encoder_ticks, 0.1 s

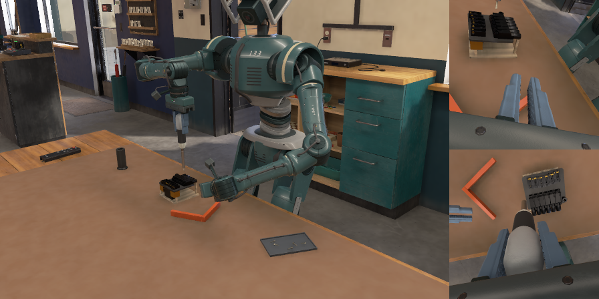R joints 85 23 -82 108 87 -97 83, 390 -35 280, 0 0 -100, 2 -100 0, 34. L joints 32 39 -53 76 120 -81 81, 381 117 103, -37 -85 -38, -92 38 6, 11. Torso joints 462. Base. Camera 1211 1233 722, -59 -74 -33, -77 63 -3
3013,2307,1112,3276,3039,948,2997,34,2418,2490,1448,2908,3408,1128,2974,11,462,0,0,2048

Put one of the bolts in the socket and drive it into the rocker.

3031,2351,1103,3293,3055,956,2972,0,2430,2586,1422,2990,3366,1156,3027,11,455,0,0,2048
